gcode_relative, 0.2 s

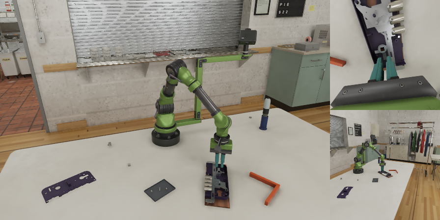R 371 148 49, 0 0 -100, -49 -87 0, 13. Camera 1160 -344 725, -88 26 -40, 29 96 -2

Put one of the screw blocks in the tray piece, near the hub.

G91 G1 X1.7 Y-4.1 Z4.9 A0.1 B0.2 C-4.6 S28.0
